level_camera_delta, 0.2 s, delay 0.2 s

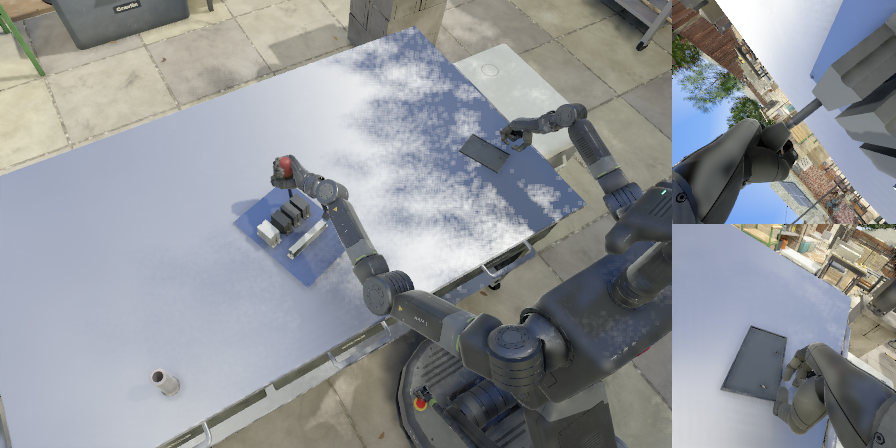R 632 1205 1003, -15 97 -20, -65 6 75, 2, tips 17 34 106, 18 60 108, 6 43 74, -10 40 66, -21 39 60. L -152 1102 785, -99 17 -1, -3 -19 -98, 0, tips 35 -63 103, 20 -36 70, 5 -35 70, -9 -31 65, -22 -30 63. Base. Camera 1244, 4 87 50, 100 -4 0

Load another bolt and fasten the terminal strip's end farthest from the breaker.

R487524489500500500501t500500499i500501499m500500500l500500500 L495477505500500499500t499497499i501492488m500491486r499489490l500489484 B500500500
